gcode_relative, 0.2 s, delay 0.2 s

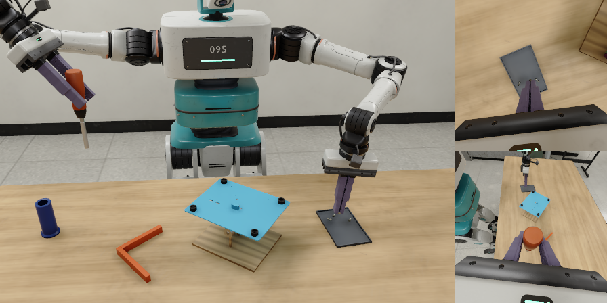R 431 -329 1131, 14 62 -77, 98 -22 0, 37. L 476 301 807, 0 -6 -100, -14 -99 6, 2. Base. Camera 1355 -82 1503, -86 8 -50, 9 100 0

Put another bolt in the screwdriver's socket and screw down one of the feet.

T1 G91 G1 X-2.7 Y47.0 Z-1.8 A-0.3 B0.0 C2.6 S27.8
T2 G91 G1 X-12.5 Y-12.7 Z21.0 A-11.3 B-6.4 C-12.7 S0.0
